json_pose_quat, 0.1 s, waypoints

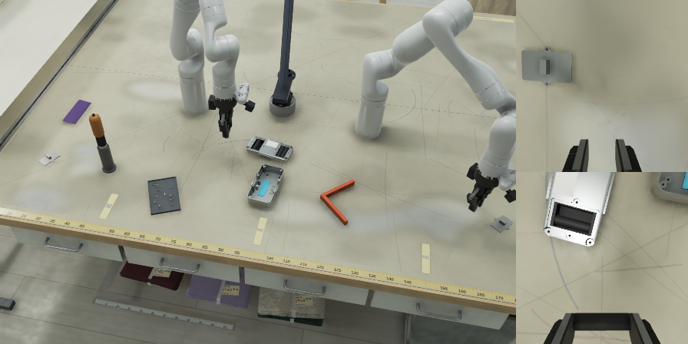R 277 -141 124, 0 0 -100, 100 6 0, 48. L 429 668 96, 0 0 -100, 79 -62 0, 24. Camera 1592 259 1328, -68 -15 -72, -21 98 -1
{"right": {"position": [0.277, -0.141, 0.124], "rotation": [0.000, -0.686, -0.728, 0.002], "gripper": 0.048}, "left": {"position": [0.429, 0.668, 0.096], "rotation": [0.001, -0.899, -0.438, 0.002], "gripper": 0.024}}

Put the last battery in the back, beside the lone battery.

{"right": {"position": [0.248, -0.084, 0.108], "rotation": [0.002, -0.737, -0.676, -0.002], "gripper": 0.042}, "left": {"position": [0.423, 0.737, 0.088], "rotation": [0.001, -0.896, -0.444, 0.001]}}
